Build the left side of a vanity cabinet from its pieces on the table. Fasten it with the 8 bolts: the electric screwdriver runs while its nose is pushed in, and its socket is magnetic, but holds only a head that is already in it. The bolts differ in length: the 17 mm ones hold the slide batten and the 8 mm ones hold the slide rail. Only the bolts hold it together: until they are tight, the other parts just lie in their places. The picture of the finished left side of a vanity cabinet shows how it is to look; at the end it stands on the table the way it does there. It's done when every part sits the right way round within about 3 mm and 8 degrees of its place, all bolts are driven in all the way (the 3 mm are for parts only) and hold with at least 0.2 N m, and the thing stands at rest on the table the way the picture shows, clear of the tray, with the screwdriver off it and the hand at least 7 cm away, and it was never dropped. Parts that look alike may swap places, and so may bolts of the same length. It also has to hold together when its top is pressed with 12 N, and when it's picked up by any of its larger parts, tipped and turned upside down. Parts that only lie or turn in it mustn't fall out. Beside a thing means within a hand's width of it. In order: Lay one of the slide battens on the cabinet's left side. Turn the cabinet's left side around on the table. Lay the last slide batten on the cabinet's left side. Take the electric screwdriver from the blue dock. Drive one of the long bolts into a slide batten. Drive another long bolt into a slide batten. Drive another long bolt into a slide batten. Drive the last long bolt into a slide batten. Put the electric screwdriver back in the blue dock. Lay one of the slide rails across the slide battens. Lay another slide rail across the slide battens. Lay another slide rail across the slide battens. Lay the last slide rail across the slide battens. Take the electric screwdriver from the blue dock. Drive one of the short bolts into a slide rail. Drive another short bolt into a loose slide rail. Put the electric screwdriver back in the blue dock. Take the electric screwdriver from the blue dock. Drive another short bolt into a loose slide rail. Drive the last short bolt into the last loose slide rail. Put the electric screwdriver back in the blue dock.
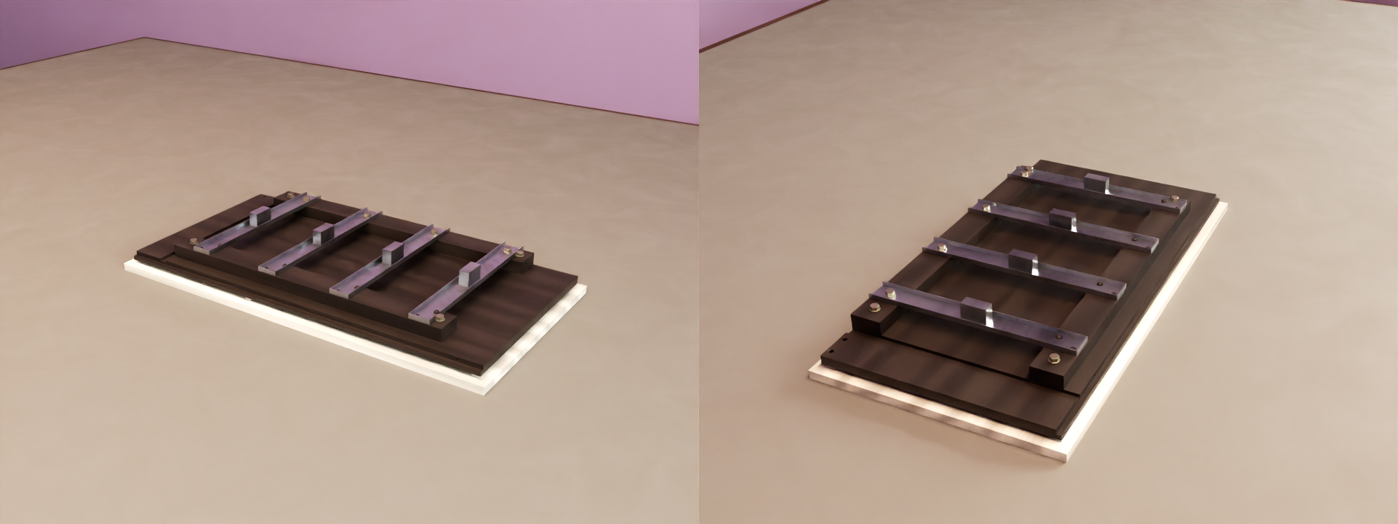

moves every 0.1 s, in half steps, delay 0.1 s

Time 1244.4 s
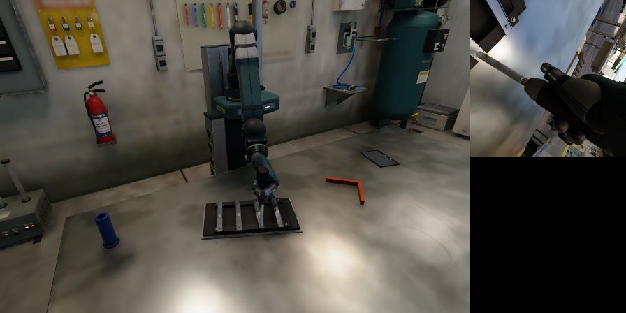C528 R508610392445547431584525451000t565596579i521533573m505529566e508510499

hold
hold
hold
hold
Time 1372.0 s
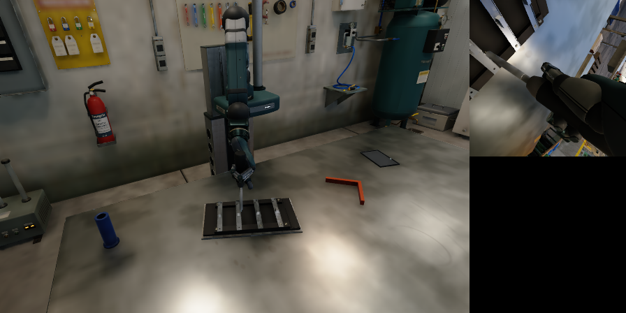C528 R491603406439548437579536450000t566596578i522535575m505532570e501498509

R489506485501502499500
R478512474501504499500
R471516469500504500500
R474516472500504500500
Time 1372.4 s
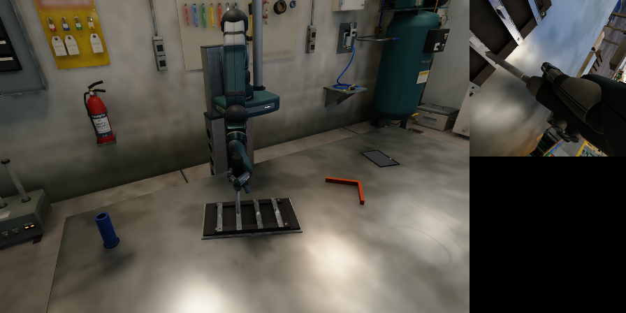C528 R486606400437548439578536448000t566596578i522535575m505532570e500501505

R485514484
R497512494
R504510499
R507504499
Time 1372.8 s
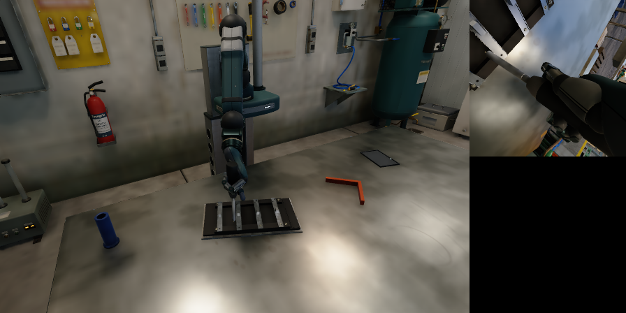C528 R485608399437548439577536448000t566596578i522535575m505532570e499504503

R507498499
R508498500501498499500
R508498500
R508498500
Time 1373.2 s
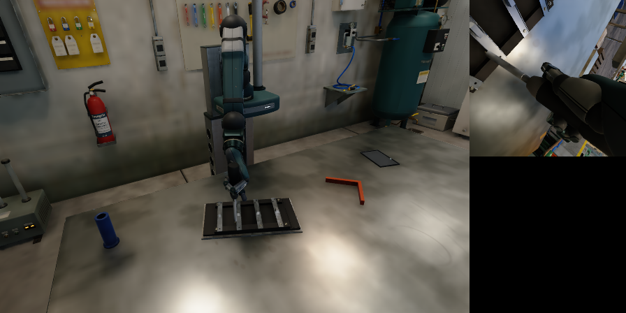C528 R486608399437549439578536448000t566596578i522535575m505532570e499504503

R503496500
R499492501
R499484501
R500478503
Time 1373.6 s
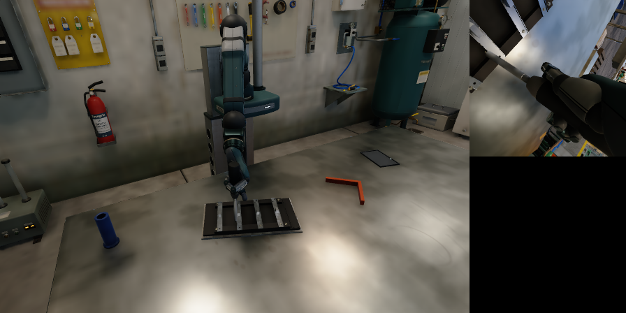C528 R486606399437548439578536448000t566596578i522535575m505532570e499504503

R501484501
hold
hold
hold
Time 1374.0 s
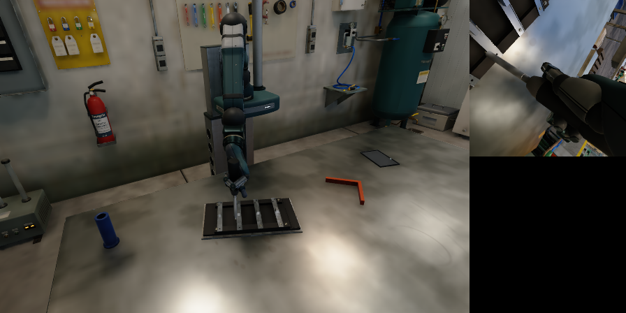C528 R486605399437549439578536448000t566596578i522535575m505532570e499503504

R501496501
hold
hold
R501496501m500503491
R504482504i500500494m500503492
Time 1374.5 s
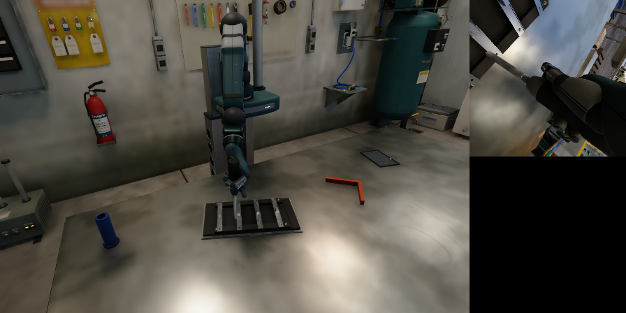C528 R486605399437548439578536448000t566596578i522535575m505532570e499502505

R510472510499500499500
R519478526497498497500i500500495m500503493
R526492536499498496500
R522506529i500500495
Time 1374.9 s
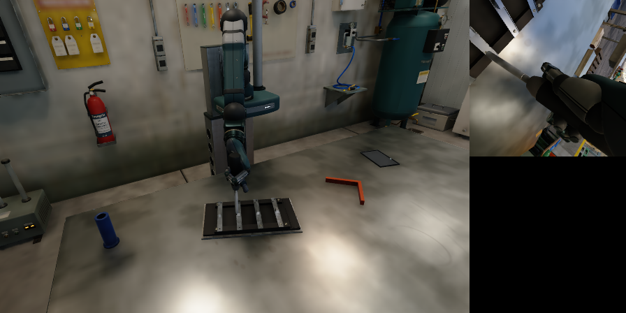C528 R490601403438548438579534448000t566596578i522535576m505533570e501498508

R511512515500500497500i500500495
hold
R501502501m500503493
hold
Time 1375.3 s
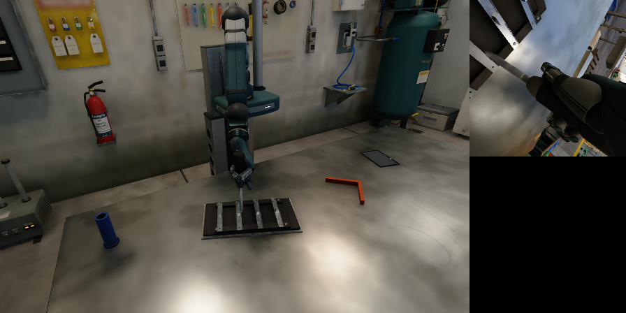C528 R491603405439549438579533448000t566596578i522535576m505533570e501498508

hold
hold
hold
hold
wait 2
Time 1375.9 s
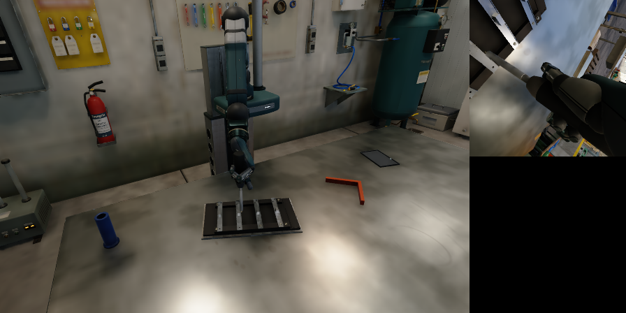C528 R491603405439549438579533448000t566596578i522535576m505533570e501498508

hold
hold
hold
hold
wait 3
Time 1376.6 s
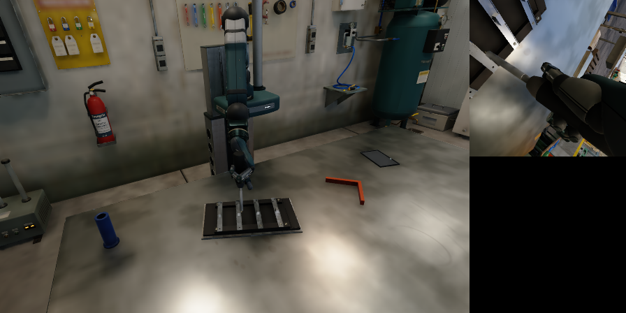C528 R491603405439549438579533448000t566596578i522535576m505533570e501498508

hold
hold
hold
hold
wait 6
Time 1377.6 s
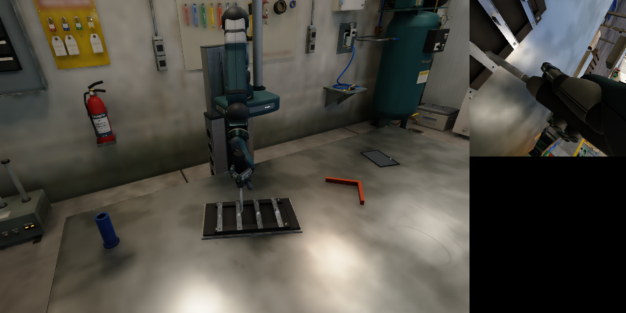C528 R491603405439549438579533448000t566596578i522535576m505533570e501498508

hold
hold
hold
hold
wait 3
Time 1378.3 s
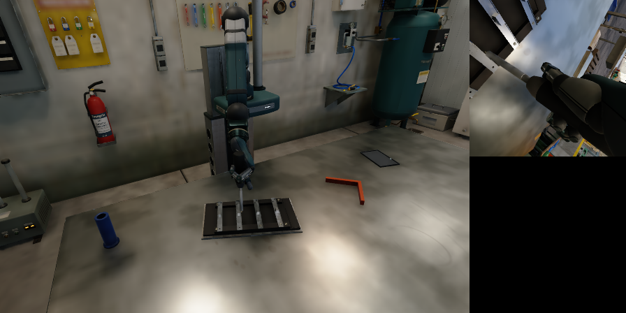C528 R491603405439549438579533448000t566596578i522535576m505533570e501498508

hold
hold
hold
hold
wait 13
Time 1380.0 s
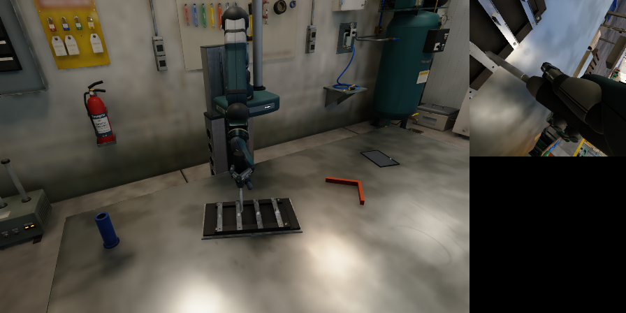C528 R491603405439549438579533448000t566596578i522535576m505533570e501498508

hold
hold
hold
hold
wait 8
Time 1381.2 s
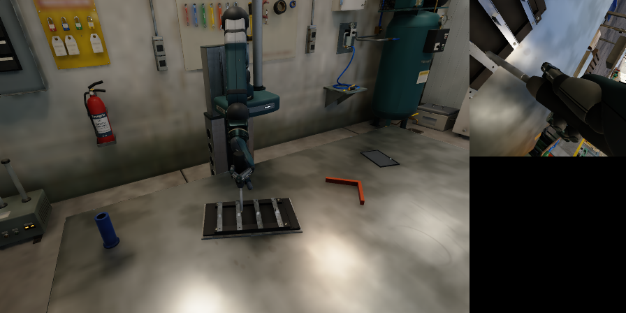C528 R491603405439549438579533448000t566596578i522535576m505533570e501498508

hold
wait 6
R499502487
R496506463
R493512449
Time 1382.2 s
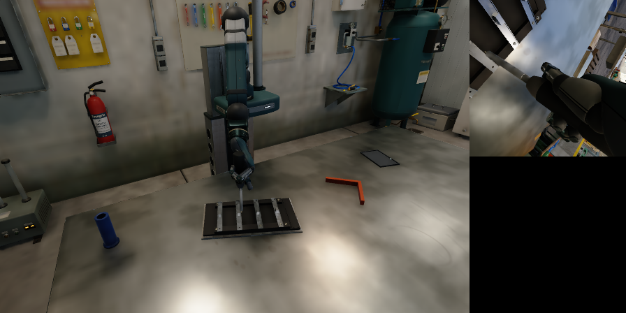C528 R490603402438549438579533448000t566596578i522535576m505533570e501500506

R493514449500502500500
R494512464
R499512484
R503510497
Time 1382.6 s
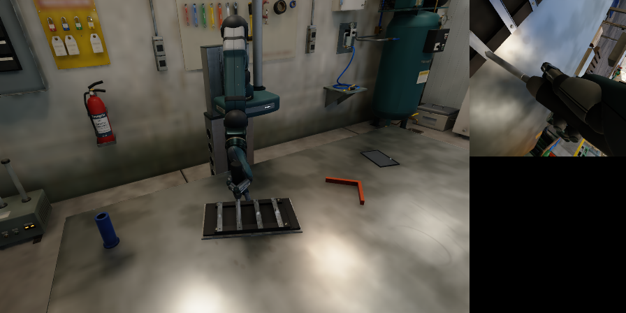C528 R488607394438548438578533447000t566596578i522535576m505533570e500506502

R504506502
R504502502
R504502502
R504502502
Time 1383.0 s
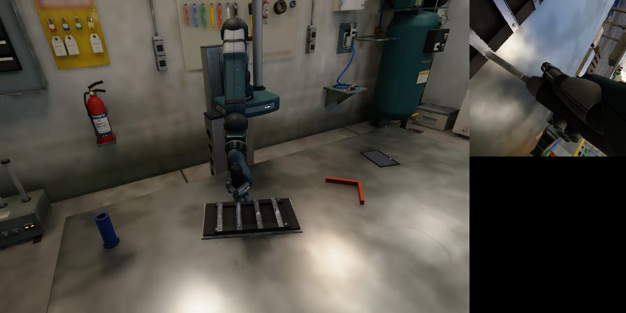C528 R488608394438548438578533447000t566596578i522535576m505533570e500507501

hold
hold
Ri500500495
hold
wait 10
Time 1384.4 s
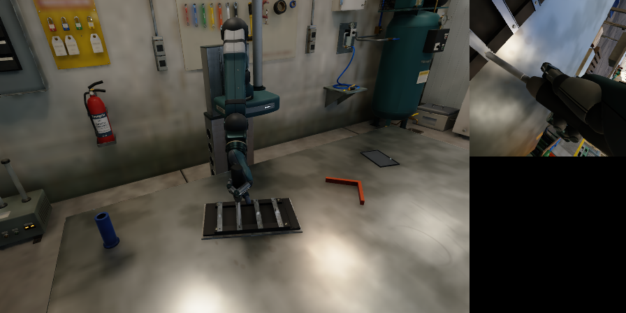C528 R489608394438549438578533448000t566596578i521535576m505533570e500507501

hold
hold
hold
hold
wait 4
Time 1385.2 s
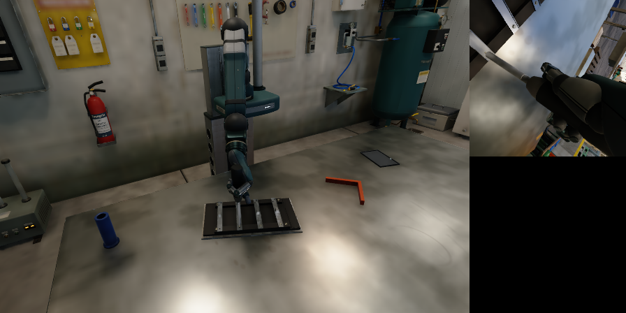C528 R489608394438549438578533448000t566596578i521535576m505533570e500507501

hold
hold
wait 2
R501496499
R501492499
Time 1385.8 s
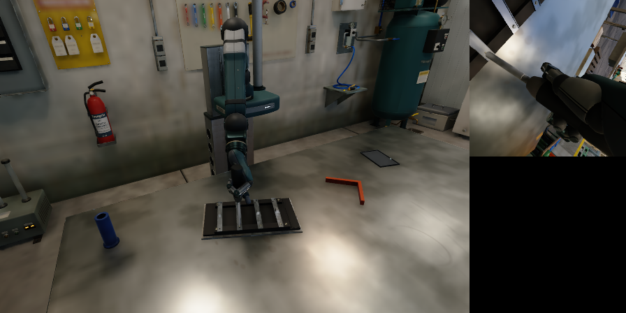C528 R489608394438549438578533448000t566596578i521535576m505533570e500507501

R502494493
R500498492
hold
R501500499
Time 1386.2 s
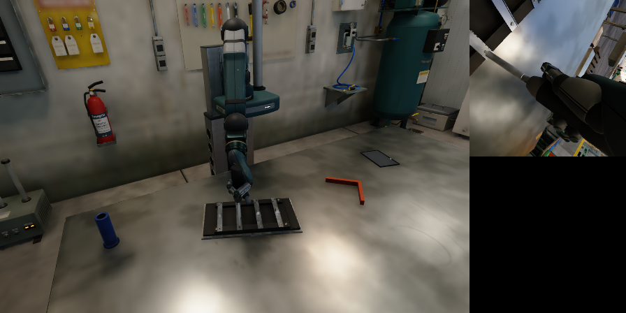C528 R489607393438548438578533448000t566596578i521535576m505533570e500507501

R501502501
hold
R501504501
hold
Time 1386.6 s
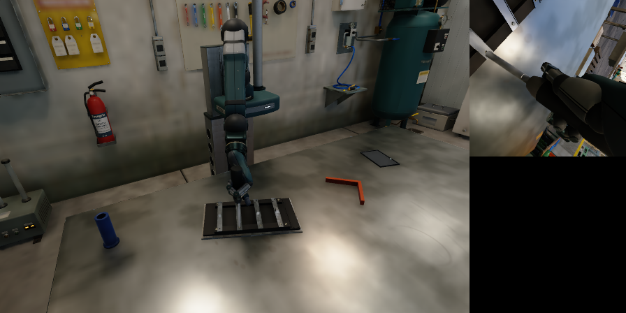C528 R489608393438548438578533447000t566596578i521535576m505533570e500507500

hold
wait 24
R504500499
R507500499
R506500500501500499500
